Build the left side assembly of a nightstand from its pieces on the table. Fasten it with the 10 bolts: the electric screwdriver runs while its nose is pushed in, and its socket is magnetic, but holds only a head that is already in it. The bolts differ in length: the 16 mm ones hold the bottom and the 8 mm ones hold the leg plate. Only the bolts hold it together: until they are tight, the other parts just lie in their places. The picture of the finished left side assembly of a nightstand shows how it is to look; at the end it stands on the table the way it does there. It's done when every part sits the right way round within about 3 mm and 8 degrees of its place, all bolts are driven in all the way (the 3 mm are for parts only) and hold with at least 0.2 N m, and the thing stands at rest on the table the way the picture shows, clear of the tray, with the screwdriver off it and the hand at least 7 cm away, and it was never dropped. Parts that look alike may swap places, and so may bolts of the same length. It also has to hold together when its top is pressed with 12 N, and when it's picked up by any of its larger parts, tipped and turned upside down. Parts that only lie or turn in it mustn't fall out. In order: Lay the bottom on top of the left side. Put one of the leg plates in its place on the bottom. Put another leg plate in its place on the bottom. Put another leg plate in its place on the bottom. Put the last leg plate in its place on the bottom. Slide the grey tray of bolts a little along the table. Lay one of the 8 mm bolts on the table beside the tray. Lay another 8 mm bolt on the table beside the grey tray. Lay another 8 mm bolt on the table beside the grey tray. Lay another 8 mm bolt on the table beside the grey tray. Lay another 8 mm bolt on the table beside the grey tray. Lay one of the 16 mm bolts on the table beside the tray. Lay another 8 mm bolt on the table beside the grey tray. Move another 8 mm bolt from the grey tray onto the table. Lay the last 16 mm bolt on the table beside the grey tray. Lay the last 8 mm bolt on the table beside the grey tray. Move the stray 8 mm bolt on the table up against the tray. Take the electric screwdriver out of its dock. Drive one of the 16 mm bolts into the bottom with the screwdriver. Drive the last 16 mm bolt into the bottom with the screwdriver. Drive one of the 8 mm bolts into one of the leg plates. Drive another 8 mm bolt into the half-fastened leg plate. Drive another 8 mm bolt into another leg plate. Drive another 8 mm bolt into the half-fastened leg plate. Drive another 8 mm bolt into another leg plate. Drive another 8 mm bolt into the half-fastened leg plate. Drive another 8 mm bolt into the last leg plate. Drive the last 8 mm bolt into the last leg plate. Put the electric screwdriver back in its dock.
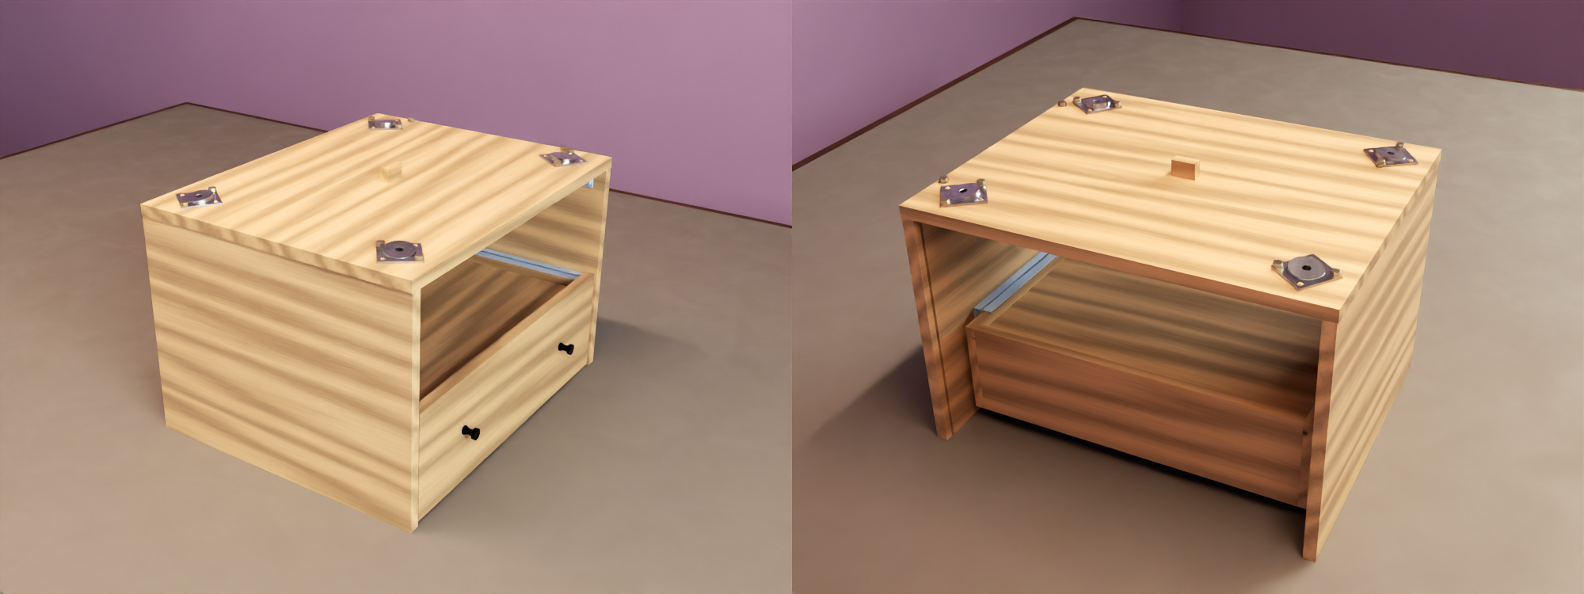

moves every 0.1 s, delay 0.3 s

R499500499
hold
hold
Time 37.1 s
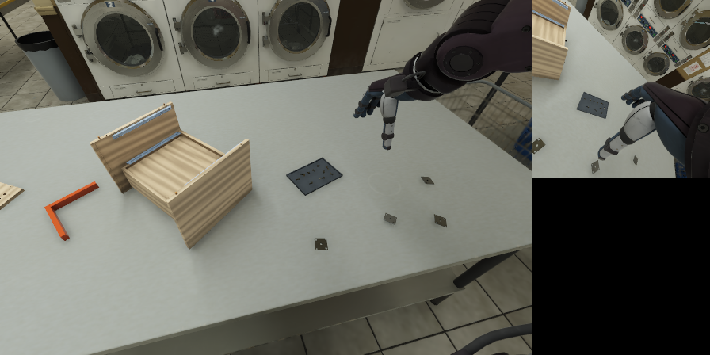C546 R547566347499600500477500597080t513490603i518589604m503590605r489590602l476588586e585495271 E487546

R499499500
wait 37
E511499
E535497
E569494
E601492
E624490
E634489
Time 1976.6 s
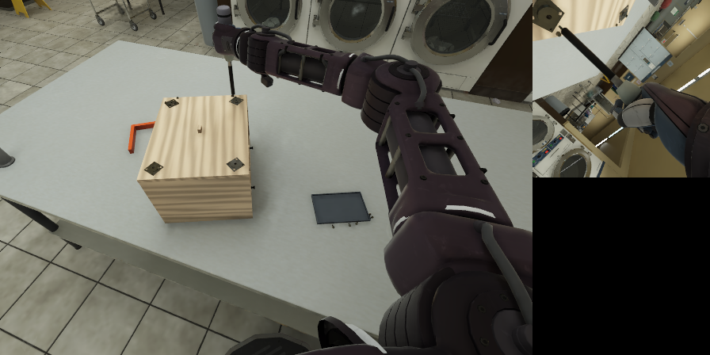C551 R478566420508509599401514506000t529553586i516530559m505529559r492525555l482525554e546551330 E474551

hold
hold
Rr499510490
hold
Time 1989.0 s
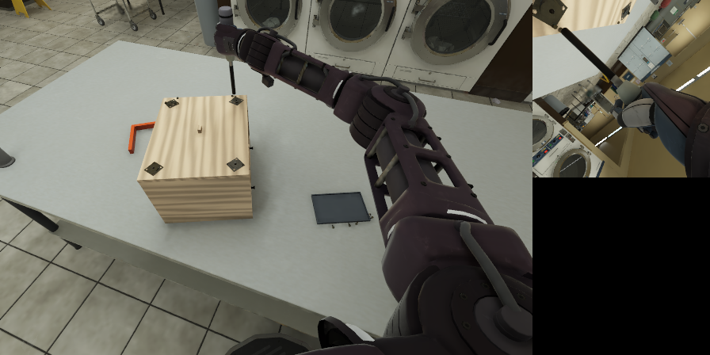C551 R479567421507509599401513506000t529553586i516530559m505529559r492525555l482525554e545560329 E474551

Rl500509486
Rr499510490
Ri500509487
hold
hold
hold
hold
hold
Ri501509487
hold
hold
Rl501509485
hold
hold
hold
hold
Rr499510490
hold
hold
Rl500509486
hold
hold
hold
hold
hold
hold
Rl499509486
hold
Ri502509487
hold
hold
Rl500509486
hold
Ri501509487
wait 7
Ri500509487
hold
Rm499509491
hold
hold
R500497498
R500489498
R500481498m500509491
R500484498i501509487
Rl501509486
hold
hold
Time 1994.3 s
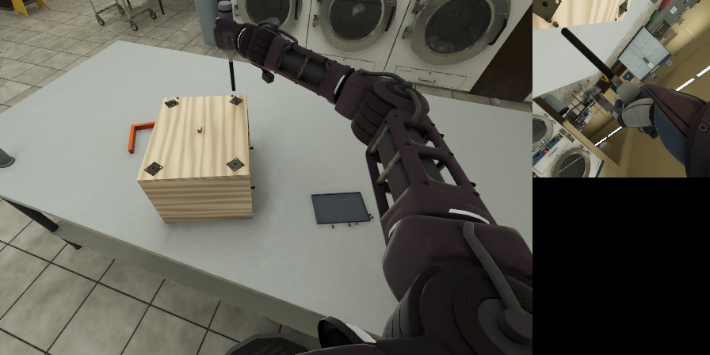C551 R479563421507509599401513506000t529553586i516530559m504529559r493525555l482524554e546557330 E474551

hold
Rl500509486
R500498498
R500493498
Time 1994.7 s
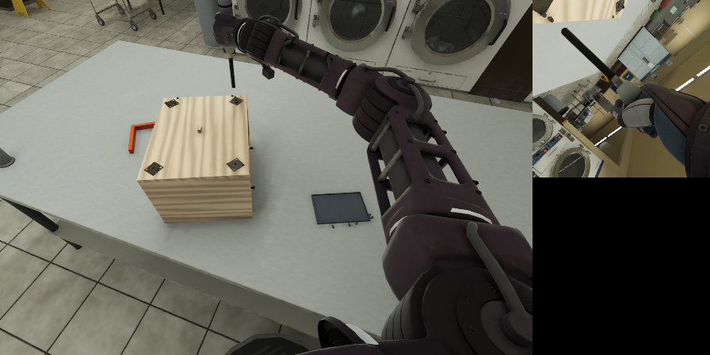C551 R479562421507509599401513506000t529553586i516530559m504529559r493525555l482525554e546556330 E474551

R500484498
R499476498e500478500
R499472497e499472499
R500473497e499472499
R500480498
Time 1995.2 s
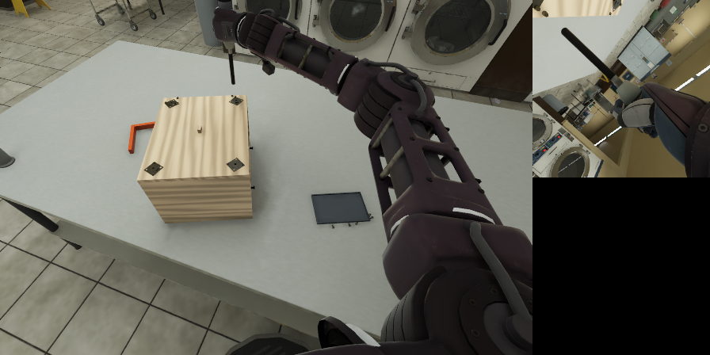C551 R479558421507509599401513506000t529553586i516530559m504529559r493525555l482525554e546555330 E474551

R500487499
hold
R499497498m500509491
Ri502509487l499509486
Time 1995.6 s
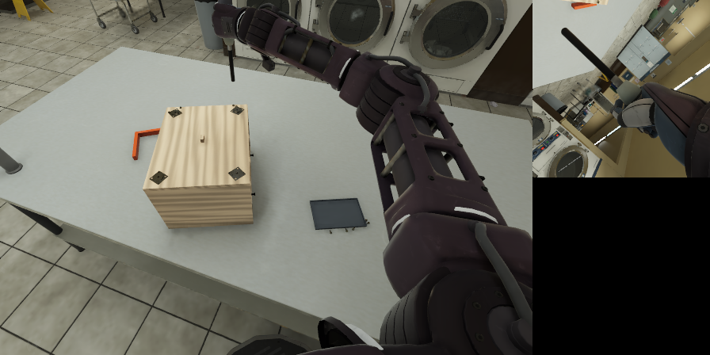C551 R479557421507509599401513506000t529553586i516530559m504529559r493525555l482525554e546552330 E474551

hold
hold
hold
hold
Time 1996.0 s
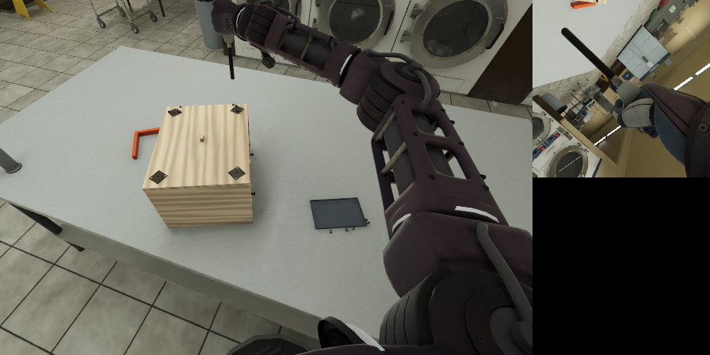C551 R479556421507509599401513506000t530553586i517530559m505529559r493525555l482524554e546551330 E474551

B500500492
Ri501509487l500509486 B500501477
B501502460
B501502447
B501502441
B501502444
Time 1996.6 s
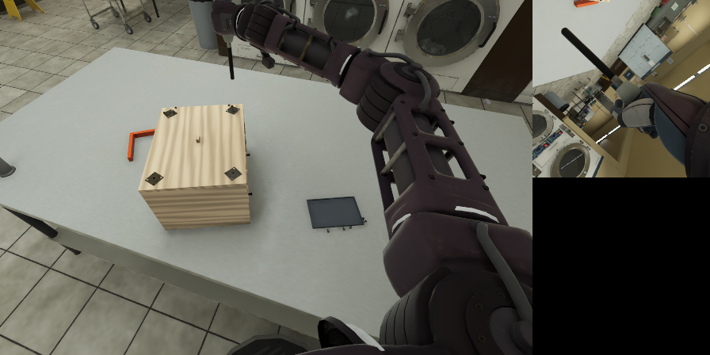C551 R479556421508509599401513506000t530553586i517530559m505529559r493525555l482524554e546551330 E474551

B501502453
B500501469
Ri500509487 B500501486
hold
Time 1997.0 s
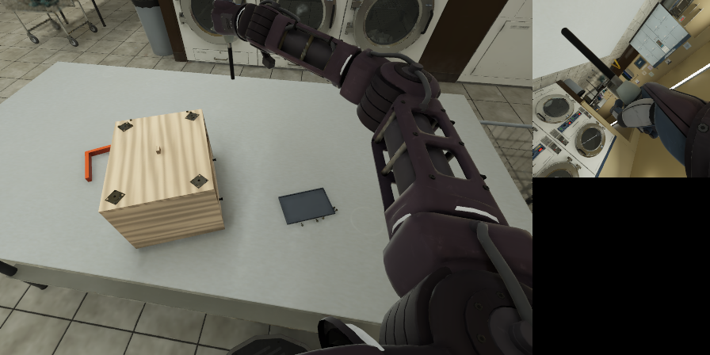C551 R479556421507509599401513506000t530553586i517530559m505529559r493525555l482524554e546551330 E474551

hold
hold
hold
hold
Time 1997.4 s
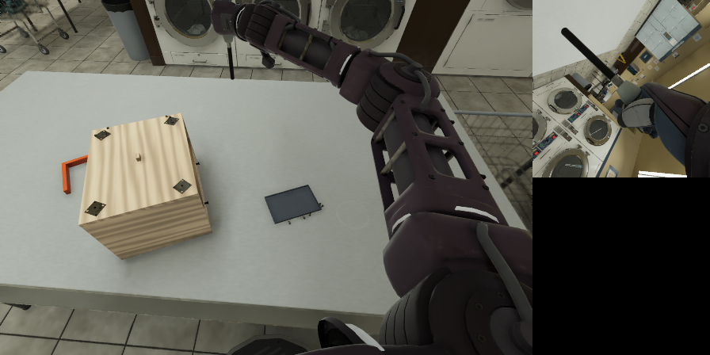C551 R479556421507509599401513506000t530553586i516530559m505529559r493525555l482524554e546551330 E474551

hold
hold
hold
Ri501509487
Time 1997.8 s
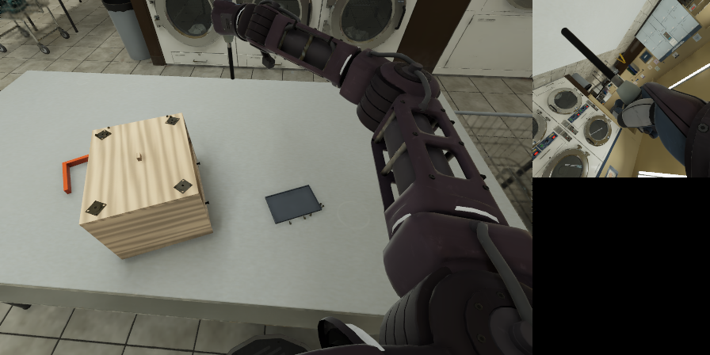C551 R479556421507509599401513506000t529553586i516530559m505529559r493525555l482524554e546551330 E474551

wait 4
R505504495498502501500l501509486
R517516487494507503500
R527525481490511505500
R532528479489512506500l500509486
R532528480489512506500
R531529480489513506500
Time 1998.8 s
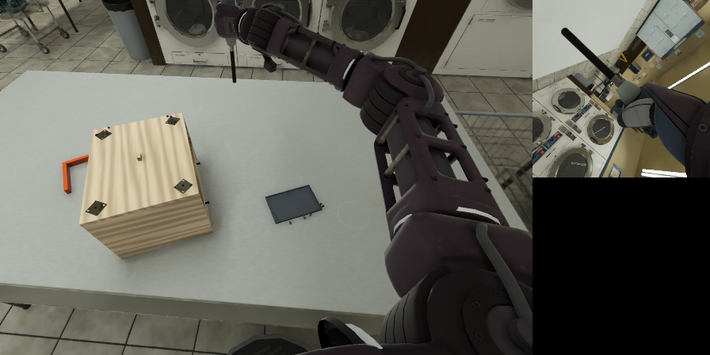C551 R482559419511512599401511510000t529553586i516530559m505529559r493525555l482525554e549554329 E474551

R531529480489513506500
R531529481489513505500
R532529481488513505500
R532528481488513506500
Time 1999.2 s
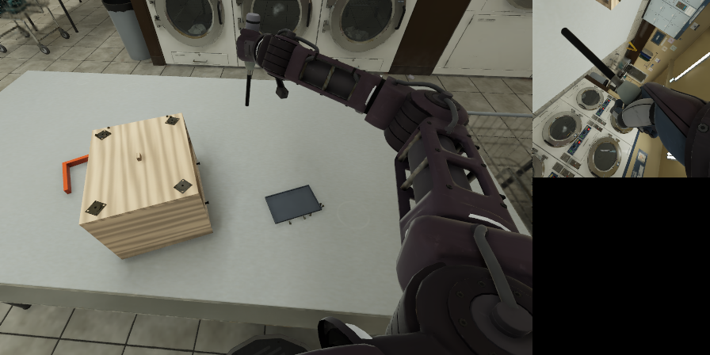C551 R496572411526529592404506526000t529553586i516530559m505529559r493525555l482525554e560560326 E474551

R532528480489513506500
R532528480489513506500
R532528480489512506500
R532528480488512506500i502509487
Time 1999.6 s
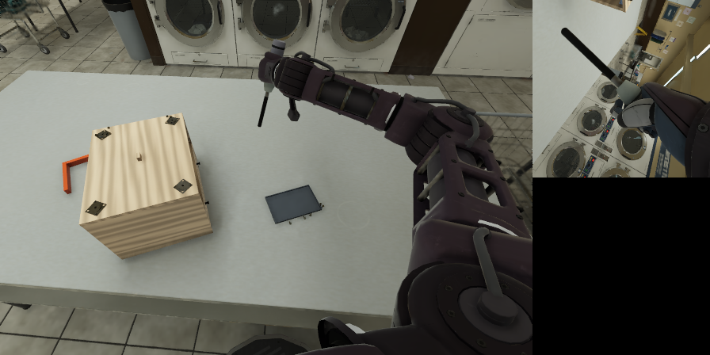C551 R510585403539545580409504542000t529553586i516530559m505529559r493525555l482525554e569564321 E474551

R532529480488513505500
R531529480489513505500
R531529481489513506500l499509487
R532529481489513506500
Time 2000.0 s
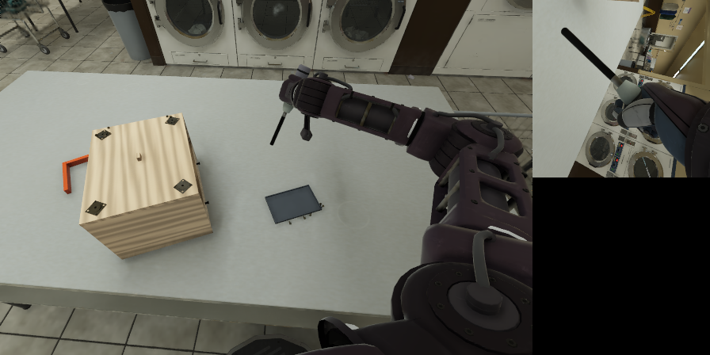C551 R524598395547560564418504557000t529553586i517530559m505529559r493525555l482525554e577566316 E474551

R533529480489512506500e516494488
R533528480489512506500
R533527481489512506500i501509487
R532529481489512505500
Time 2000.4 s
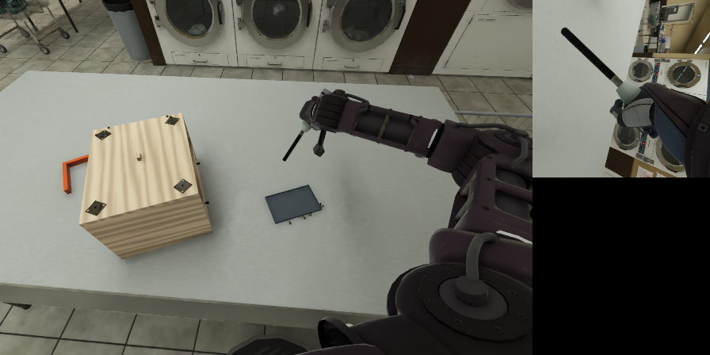C551 R537611386552573544430508571000t530553586i517530559m505529559r493525555l482525554e583566310 E474551

R531529481489512505500
R531529482489513506500m499509491l500509486
R532529483489513506500
R533530483489512506500
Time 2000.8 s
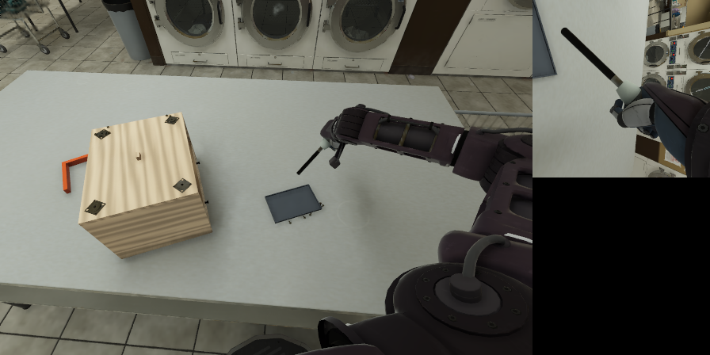C551 R551623378552583523442514580000t530553586i517530559m505529559r493525555l482525554e589563306 E474551

R532529482489512506500
R533529482489512506500i500509487
R529527484490511505500m500509491
R522524486492510504500
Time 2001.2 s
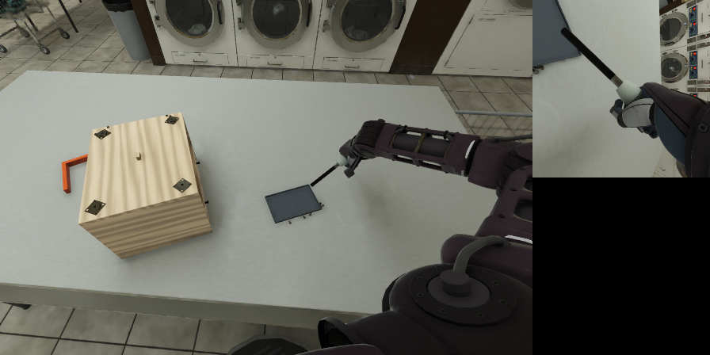C551 R565637370547589500455523586000t530553586i517530559m504529559r493525555l482525554e592563302 E474551

R513521489495507503500
R503517494
R497512497
R496505498500500500500
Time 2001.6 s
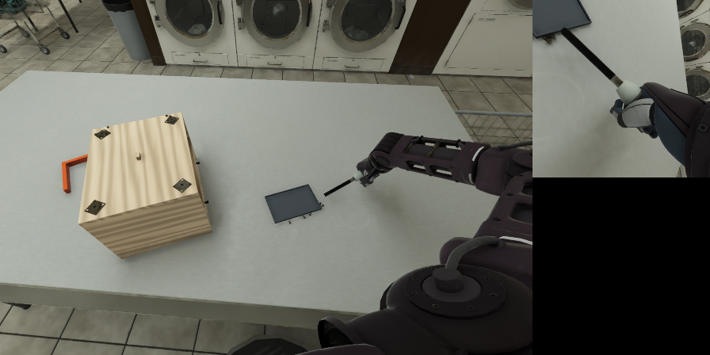C551 R577649363538590480468534589000t529553586i516530559m504529559r493525555l482525554e593564301 E474551

hold
Ri501509487
hold
hold
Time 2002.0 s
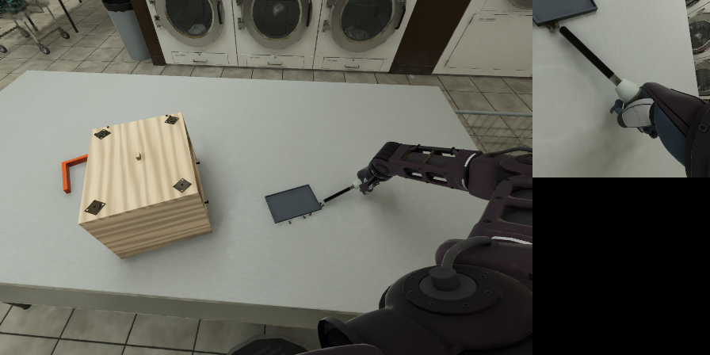C551 R577655361536590477470535589000t529553586i516530559m504529559r493525555l482525554e591567301 E474551

hold
hold
Ri502509487
Rm500509491
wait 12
Ri501509487
hold
hold
hold
hold
Rl500509485
hold
hold
Rr498510490
hold
hold
hold
hold
Rr499510490
hold
hold
hold
hold
hold
hold
Rl501509486
hold
hold
hold
Rl500509486
hold
hold
hold
hold
hold
Rr499510490
R500498499
R502498497
R503499495501499501500
R502501495
R499503497l499509486
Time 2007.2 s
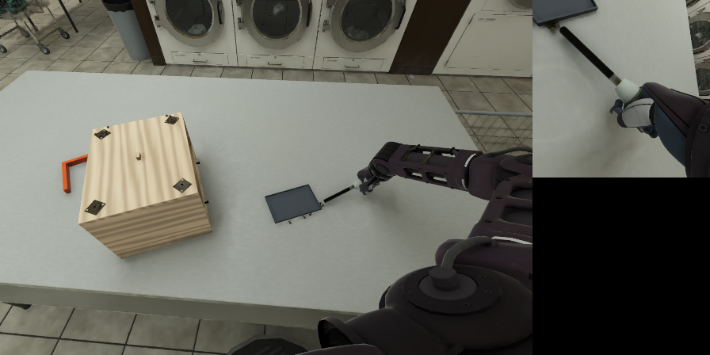C551 R578655361536590477470535589000t530553586i517530559m505529559r493525555l482525554e592567301 E474551

hold
hold
hold
hold
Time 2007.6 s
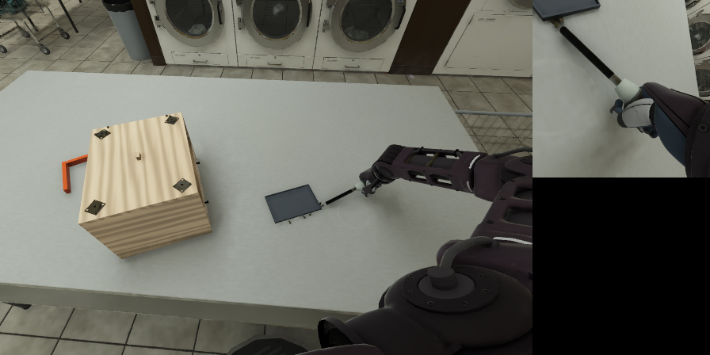C551 R579655360536591478469534589000t530553586i517530559m505529559r493525555l482525554e592566301 E474551

Ri500509488
hold
Rl500509486
R499499499
R499500499i501509487
R499501499
R499501499
R500502499
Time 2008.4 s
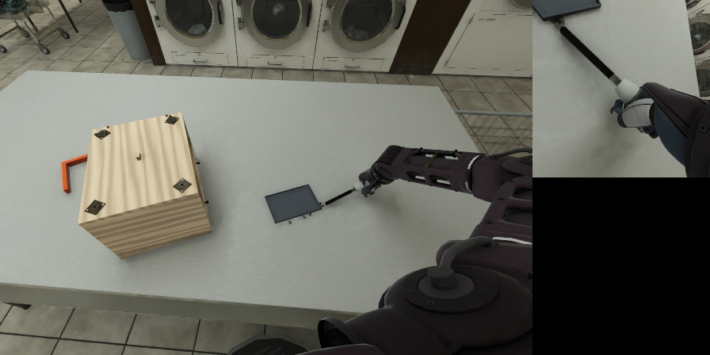C551 R578656360536591478469534589000t529553586i516530559m505529559r493525555l482524554e592566301 E474551

R500502499
R499498499
hold
Ri502509487
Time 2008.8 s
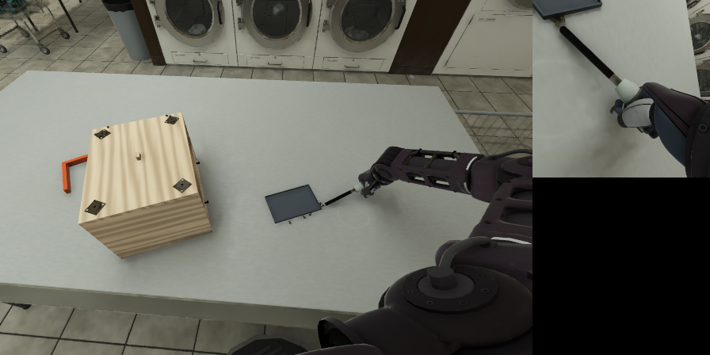C551 R578657360536591478469534589000t529553586i516530559m505529559r493525555l482524554e592567301 E474551

hold
hold
hold
hold
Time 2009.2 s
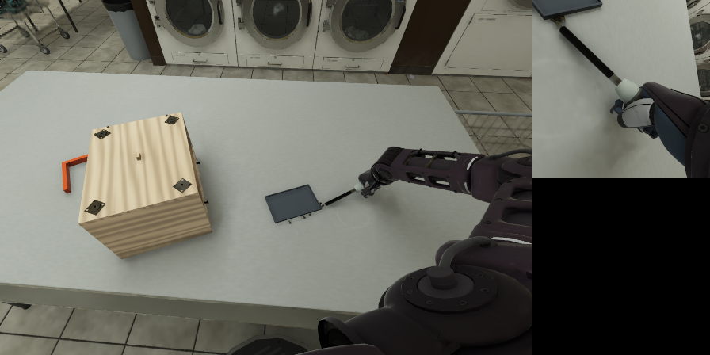C551 R578657360536591478469534589000t530553586i517530559m505529559r493525555l482524554e592567301 E474551

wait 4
R499498501500501499500l501509486
R498498504
R496498505i501509487
R495499505l500509486
R495499503
R494499500
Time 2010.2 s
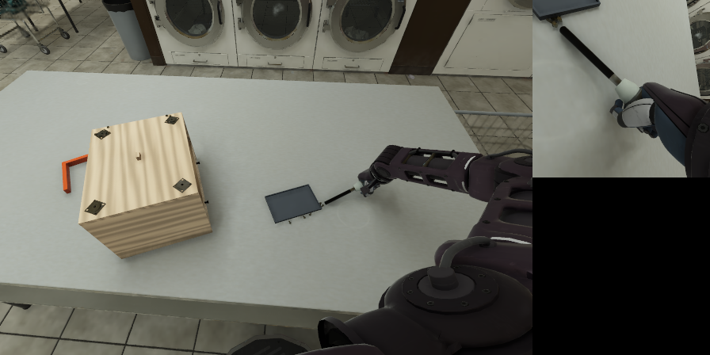C551 R578656361536590477470534589000t530553586i517530559m505529559r493525555l482525554e592567301 E474551

R495499498
R496499497
R498499496
R499499496
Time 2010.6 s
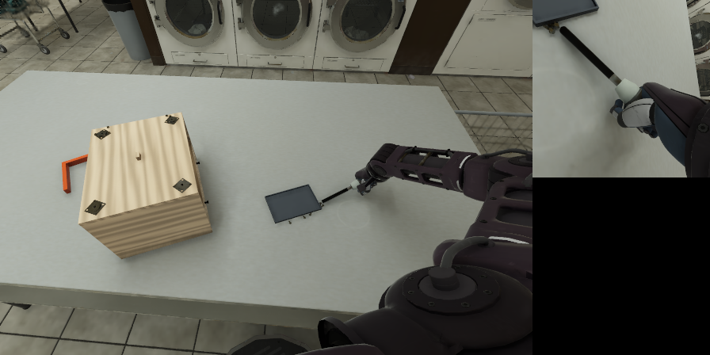C551 R576656362536591477470534589000t530553586i517530559m505529559r493525555l482525554e590568302 E474551

R500499496m500510492
R501499496
R502499498
R503499500r498510490
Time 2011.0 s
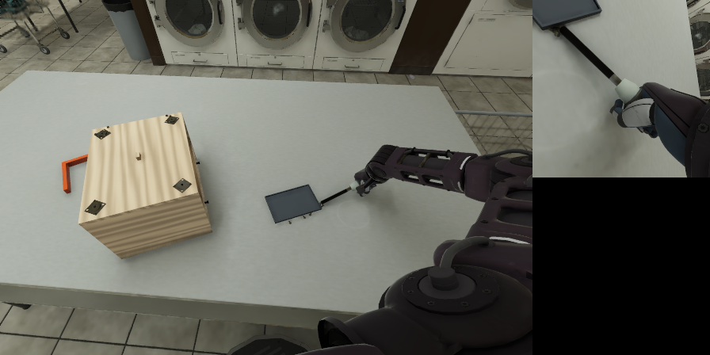C551 R576656361536591477470534589000t530553586i517530559m505529559r493525555l482525554e591568302 E474551

R505499501
R507499501m500509491
R506498498
R503498494
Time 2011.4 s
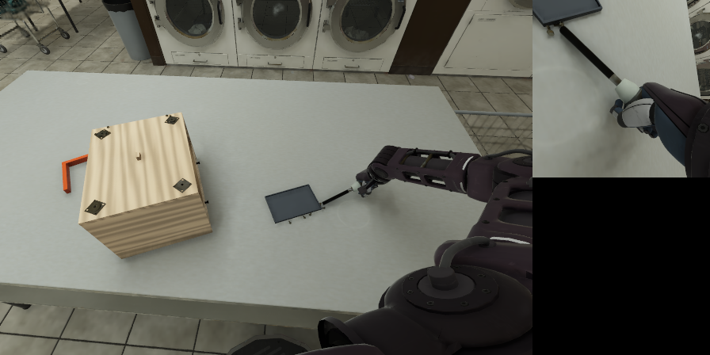C551 R577656360536591477470534589000t530553586i517530559m505529559r492525555l482525554e591568301 E474551

R501498494r499510490l499509487
R500498496
hold
hold
